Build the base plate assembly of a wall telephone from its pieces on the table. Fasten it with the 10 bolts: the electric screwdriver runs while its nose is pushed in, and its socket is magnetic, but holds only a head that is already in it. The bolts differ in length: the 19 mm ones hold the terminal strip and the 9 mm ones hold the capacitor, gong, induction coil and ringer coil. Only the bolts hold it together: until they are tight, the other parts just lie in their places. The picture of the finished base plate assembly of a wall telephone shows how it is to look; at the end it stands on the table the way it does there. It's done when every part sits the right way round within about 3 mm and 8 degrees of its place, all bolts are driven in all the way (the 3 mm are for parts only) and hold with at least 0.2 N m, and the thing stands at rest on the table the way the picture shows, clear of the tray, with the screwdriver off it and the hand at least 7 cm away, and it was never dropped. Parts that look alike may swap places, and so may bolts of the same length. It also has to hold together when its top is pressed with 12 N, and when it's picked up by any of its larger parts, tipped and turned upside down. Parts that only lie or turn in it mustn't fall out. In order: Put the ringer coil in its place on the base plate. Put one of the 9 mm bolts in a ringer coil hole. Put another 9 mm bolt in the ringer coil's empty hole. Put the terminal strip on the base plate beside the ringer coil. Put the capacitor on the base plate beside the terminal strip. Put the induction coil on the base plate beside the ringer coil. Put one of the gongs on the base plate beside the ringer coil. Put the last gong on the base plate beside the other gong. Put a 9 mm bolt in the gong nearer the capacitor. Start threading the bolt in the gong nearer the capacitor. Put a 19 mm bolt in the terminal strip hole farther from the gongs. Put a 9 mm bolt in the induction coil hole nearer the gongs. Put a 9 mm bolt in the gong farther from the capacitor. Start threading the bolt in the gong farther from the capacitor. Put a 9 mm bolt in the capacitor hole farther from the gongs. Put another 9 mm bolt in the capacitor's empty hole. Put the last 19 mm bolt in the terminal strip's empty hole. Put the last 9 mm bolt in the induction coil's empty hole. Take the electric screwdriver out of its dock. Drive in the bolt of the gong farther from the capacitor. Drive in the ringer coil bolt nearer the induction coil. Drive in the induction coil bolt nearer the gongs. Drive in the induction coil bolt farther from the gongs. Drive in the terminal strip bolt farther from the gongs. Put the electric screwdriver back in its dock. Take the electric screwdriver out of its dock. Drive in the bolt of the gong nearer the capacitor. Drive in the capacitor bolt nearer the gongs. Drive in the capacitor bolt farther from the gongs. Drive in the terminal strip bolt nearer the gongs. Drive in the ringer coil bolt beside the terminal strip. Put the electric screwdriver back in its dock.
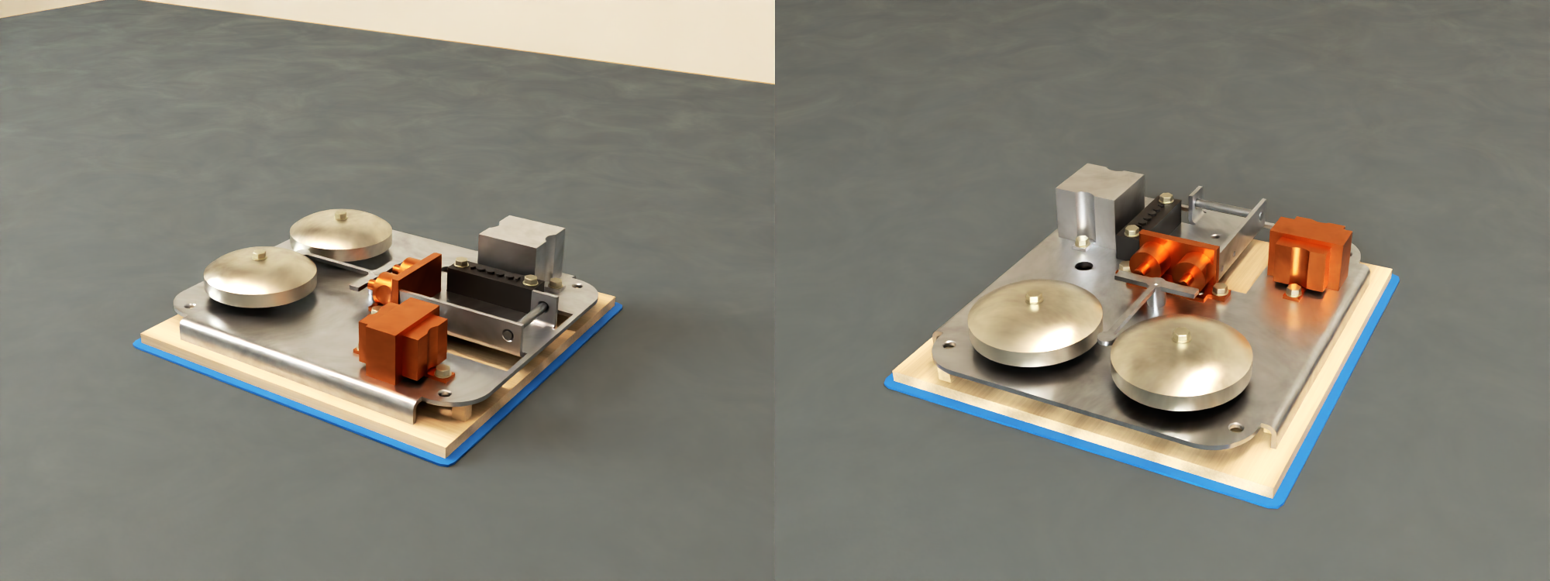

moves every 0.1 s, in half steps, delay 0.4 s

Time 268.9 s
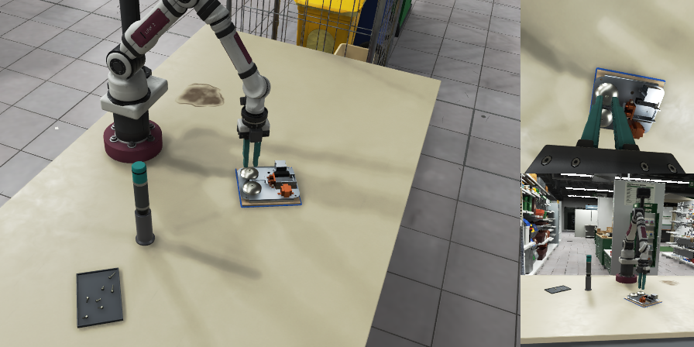C540 R511755560498600500597502523016

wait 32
R500504500
R499508498
R500508500
R501506502500496500500
R501504502500476500500
R500502500500452500500
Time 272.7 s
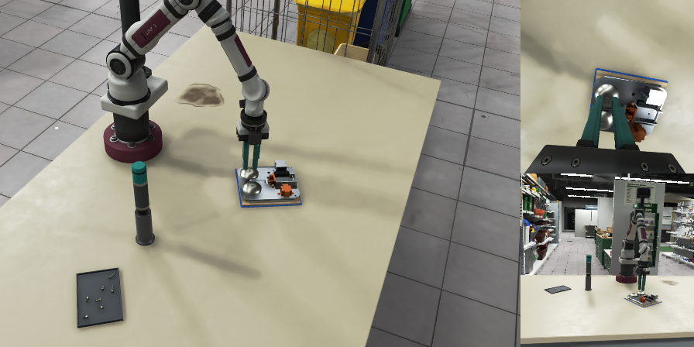C540 R511757560499600500597501522016

R500500500500428500500
R500500500500412500500
R500500500500404500500
R498500501500402500500
R498500501500402500500
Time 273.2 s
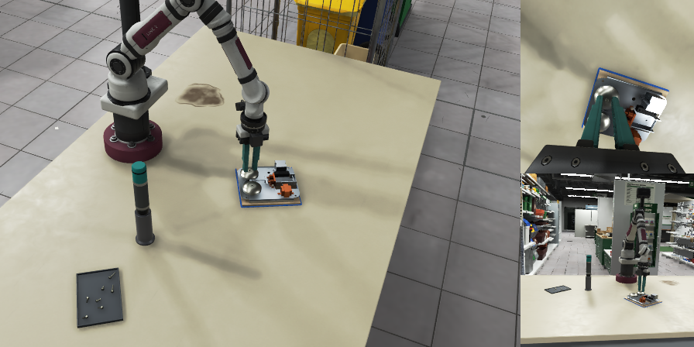C540 R511758560499600500592501540016

R500500500500402500500
R500500500498404501500
R499500498498404501500
R501500497500402500500
R502500499500402500500
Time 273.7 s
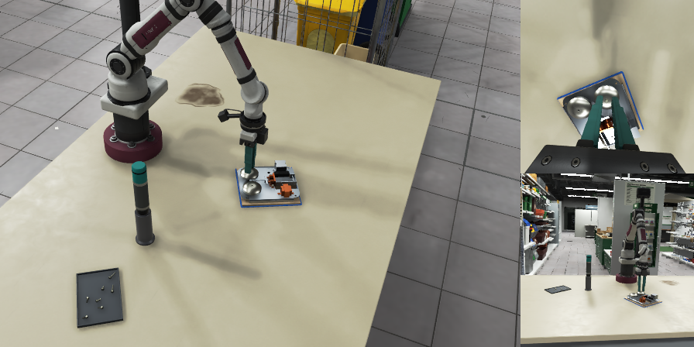C540 R511758560499600499526501597016

R500498500498402501500
R500498500498402501500
R500500500500402500500
R500502500500402500500
R502502499500402500500
